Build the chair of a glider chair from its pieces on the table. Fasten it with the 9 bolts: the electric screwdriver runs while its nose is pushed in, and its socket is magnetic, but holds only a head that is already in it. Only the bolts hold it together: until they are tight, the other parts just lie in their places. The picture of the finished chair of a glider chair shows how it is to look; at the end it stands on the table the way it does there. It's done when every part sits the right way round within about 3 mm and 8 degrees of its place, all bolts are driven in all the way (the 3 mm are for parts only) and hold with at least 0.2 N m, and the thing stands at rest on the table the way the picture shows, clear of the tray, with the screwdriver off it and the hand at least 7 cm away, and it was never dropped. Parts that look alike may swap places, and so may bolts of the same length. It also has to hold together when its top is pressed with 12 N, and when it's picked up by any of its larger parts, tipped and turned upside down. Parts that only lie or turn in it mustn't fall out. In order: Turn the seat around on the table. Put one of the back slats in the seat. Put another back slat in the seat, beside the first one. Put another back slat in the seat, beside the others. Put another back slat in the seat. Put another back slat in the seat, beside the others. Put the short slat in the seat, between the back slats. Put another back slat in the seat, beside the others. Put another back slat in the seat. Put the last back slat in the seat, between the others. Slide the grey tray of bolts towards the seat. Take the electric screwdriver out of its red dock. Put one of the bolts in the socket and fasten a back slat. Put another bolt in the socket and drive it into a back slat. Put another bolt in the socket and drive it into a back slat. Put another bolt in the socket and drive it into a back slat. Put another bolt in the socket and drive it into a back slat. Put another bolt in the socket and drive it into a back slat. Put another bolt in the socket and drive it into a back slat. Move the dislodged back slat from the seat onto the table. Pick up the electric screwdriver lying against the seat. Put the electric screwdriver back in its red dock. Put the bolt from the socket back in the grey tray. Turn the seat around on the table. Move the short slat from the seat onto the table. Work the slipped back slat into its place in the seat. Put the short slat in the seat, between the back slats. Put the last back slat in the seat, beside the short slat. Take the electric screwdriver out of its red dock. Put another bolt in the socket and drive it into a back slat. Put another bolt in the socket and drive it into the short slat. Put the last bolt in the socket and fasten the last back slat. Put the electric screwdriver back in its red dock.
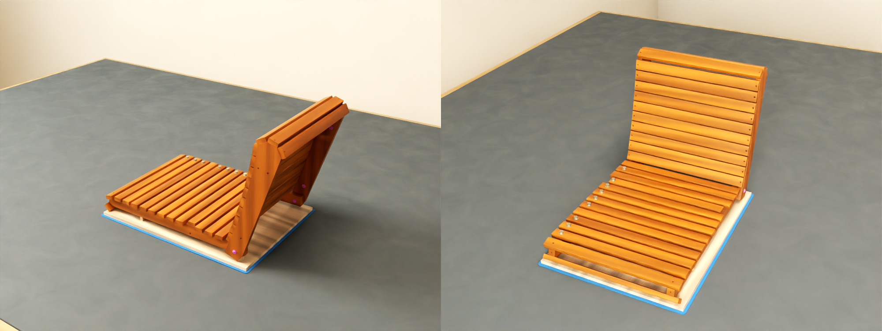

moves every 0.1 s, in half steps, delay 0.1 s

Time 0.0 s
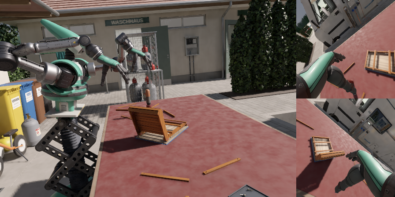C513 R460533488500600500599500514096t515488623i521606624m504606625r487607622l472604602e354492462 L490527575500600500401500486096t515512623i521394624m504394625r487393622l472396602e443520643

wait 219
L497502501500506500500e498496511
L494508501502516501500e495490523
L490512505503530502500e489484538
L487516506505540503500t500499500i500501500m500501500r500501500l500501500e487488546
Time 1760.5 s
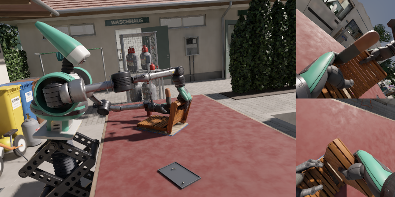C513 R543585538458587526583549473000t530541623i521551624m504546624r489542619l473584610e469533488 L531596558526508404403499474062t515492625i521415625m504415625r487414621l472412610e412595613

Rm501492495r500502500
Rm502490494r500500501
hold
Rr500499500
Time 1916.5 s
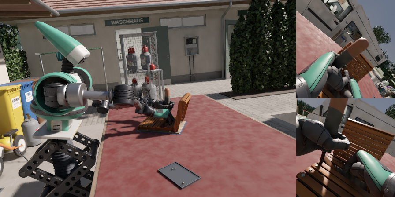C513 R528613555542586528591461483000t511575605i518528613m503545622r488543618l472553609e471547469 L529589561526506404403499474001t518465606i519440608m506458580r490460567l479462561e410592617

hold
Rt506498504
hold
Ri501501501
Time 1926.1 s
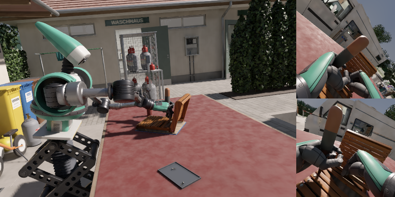C513 R528602555542586528591461483000t514575607i518529614m505537618r488546619l473553609e472541467 L529590561525507404403499474001t518465606i518441608m506457575r490460567l479461560e410593618

hold
Rt504496503m500503502r500500501
Rt504495504i500501501m500503502r500501501
Rt504496503
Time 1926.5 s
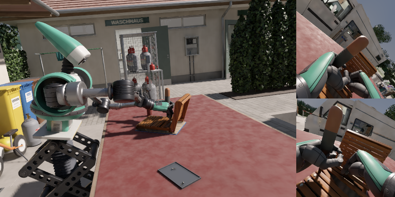C513 R528602555542586528591461483000t513571610i519535618m505540620r488547619l473553609e472541467 L529590561525507404403500474001t518465606i518441608m506457575r490460567l479461560e410592618

Rt504496503i500501500
Rt502480511i500509504m499508504r500503501
Rt502482510m499507504
Rt504503498i499494497m500501501r500499500
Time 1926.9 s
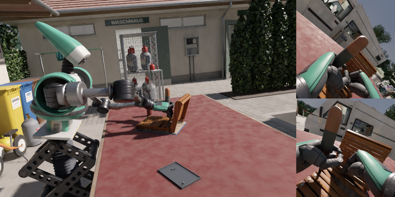C513 R528602555542586528591461483000t514567613i521540621m505541620r488548620l473553609e472541467 L529590561526506404403499474001t518465606i518441608m506457575r490460567l479461560e410593617

Ri498490495m500499500r500498499
hold
Rt505509494i499493496
Rt504503498i498496498
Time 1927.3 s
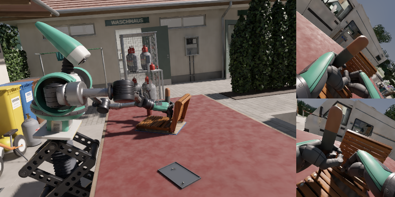C513 R528602555542586528591461483000t514566614i521540621m504543622r488547620l473553609e472541467 L529590561526507404403499474001t518465606i518441608m506457575r490460567l479461561e410593618

Rt504500500
Rt504500500i499496498
hold
Rt505500501i500498499
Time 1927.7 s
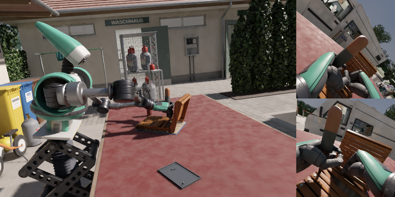C513 R528602555542586528591461483000t512568612i520537620m504542621r488547620l473553609e472541467 L529590561525507404403499474001t518465606i518441608m506457575r490460567l479461560e410593618

Rt505499501i500500499
Rt505499501m500501500
Rt505500500i500499499
Rt507509494i499495497m501498499r500499500
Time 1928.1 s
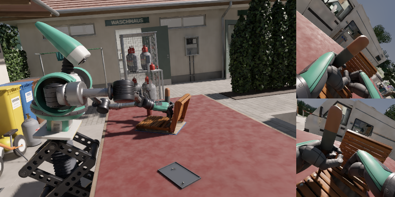C513 R528602555542586528591461483000t512568612i519535618m504542621r488547620l473553609e472541467 L529590561526507404403499474001t518465606i518441608m506457575r490460567l479461560e410593618

Rt507512491i499492495m501497498r500498499
Rt507511492i499492495
Rt505507495i500495497m500498499
Rt504504497i500499499m500501501
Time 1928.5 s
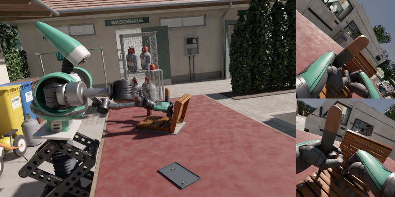C513 R528602555542586528591461483000t515574608i518529614m505538618r488545619l473553609e472541467 L529590561526507404403499474001t518465606i518441608m506457575r490460567l479461560e410593618

Rt504503498i500502501
Rt504501500i500503502
Rt504497503i501505504m500503502r500501501
Rt504496504
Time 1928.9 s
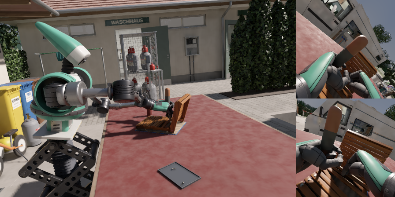C513 R528602555542586528591461483000t513576606i518529614m505539619r488545619l473553609e472541467 L529590561526507404403499474001t518465606i518441608m506457575r490460567l479461560e410592618

Rt504495504i501504503m500503501r500501501
Rt504497502i500503502
Rt504498501m500501500
Rt505501500i499503502
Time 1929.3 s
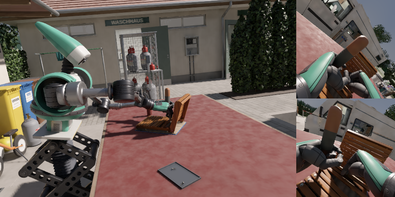C513 R528602555542586528591461483000t513572609i520529615m505540619r488546620l473553609e472541467 L529590561526507404403499474001t518465606i518441608m506457575r490460567l479461560e410593618

Rt505503499i500502502r500500499
Rt505502500i500502501
Rt505501500
Rt505498501i500501500m500502501r500500501
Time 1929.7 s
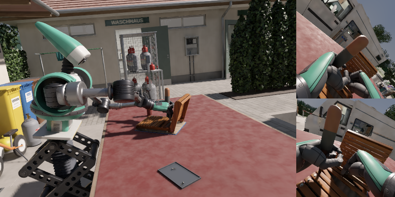C513 R528602555542586528591461483000t513572609i519532617m505540619r488546619l473553609e472541467 L529590561526507404403499474001t518465606i518441608m506457576r490460567l479461560e410592618

Rt505501500i500499500m500500501
Rt505503498i500497499m500499500r500499500
Rt505502499i500498499m500501500r500500499
Rt504492505i501503502m500504502r500501500
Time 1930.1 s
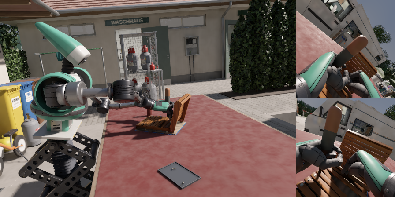C513 R528602555542586528591461483000t513572610i519534618m505540620r488546620l473553609e472541467 L529590561526507404403499474001t518465606i518441608m506457576r490460568l479461561e410593618

Rr500502501
Rt505498502i500501501m500502501r500501501
Rt503486509i500507503m500506503r500502501
Rt503489507i500504502m500505503
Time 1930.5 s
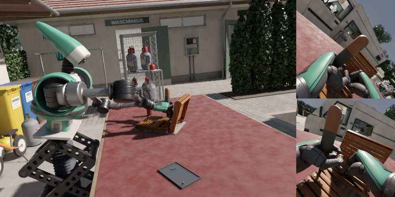C513 R528602555542586528591461483000t514568612i520538620m505541620r488547620l473553609e472541467 L529590561525507404403499474001t518465606i518441608m506457575r490460567l479461560e410593618

Rt505507495i499493495m500499500r500499499
Rt506514489i498487492r500498499
Rt505514490i498488493
Rt506512491i499489494m501497499r500498499
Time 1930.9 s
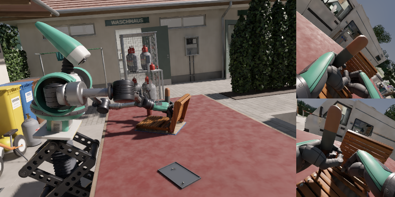C513 R528602555542586528591461483000t513570611i520537619m504542620r488547620l473553609e472541467 L529590561526506403403500474001t518465606i518441608m506457576r490460567l479461561e410593617

Rt505505497i499495497
Rt505498502i501500500m500501500r501500500
Rt504499502i500501501m500501500
Ri500503502r500501500
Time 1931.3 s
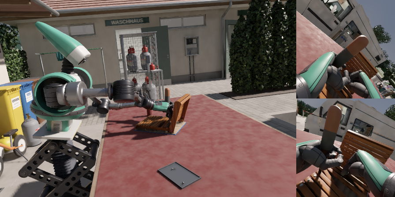C513 R528602555542586528591461483000t514575607i519529614m505538619r488546619l473553609e472541467 L529590561525507404403499474001t518465606i518441608m506456575r490460566l479461560e410593617

Rt504499501
Rt504498502i501504502m500502501r499501500
Rt505499501i501503502
Rt505502500i500501501m500501501
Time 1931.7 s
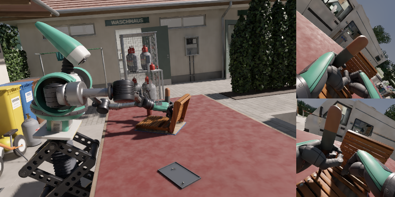C513 R528602555542586528591461483000t513573609i519531615m505539619r488547619l473553609e472541467 L529590561526506404403499474001t518465606i518441608m506457575r490460567l479461561e410593617

Rt505503498i500501501r500499500
Rt505501499i500503502
Rt504495504i501506504m500503502r500500501
Rt504496504i500505503m500503501
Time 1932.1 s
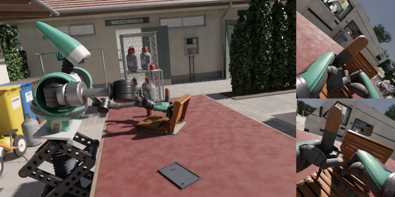C513 R528602555542586528591461483000t513573608i519529615m505539620r488546619l473553609e472541467 L529590561525508404403499474001t518465606i518441608m506457575r490460567l479461560e410592618

Rt504495505i500506504
Rt504498502
Rt505500500i500505503m500501501
Ri500503502
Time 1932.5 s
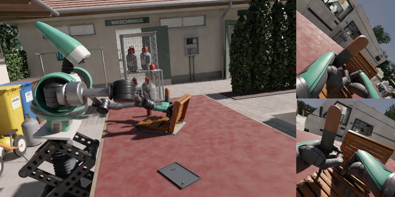C513 R528602555542586528591461483000t513570611i519531616m505541620r488547620l473553609e472541467 L529590561526506404403499474001t518465606i518440608m506457575r490460567l479461560e410593617

Rt505501499i500502501
Rt505500500i501500500
Rt504499501i500499499
Rt505500500i500498499
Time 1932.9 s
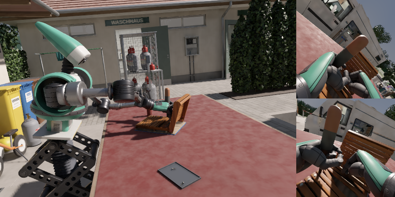C513 R528602555542586528591461483000t513570610i519535618m505540620r488547620l473553609e472541467 L529590561525507404403499474001t518465606i518441608m506457576r490460567l479461561e410593618

Rt506503499i499498499m500501500r501499499
hold
Rt505501501i500501501
Rt505500500
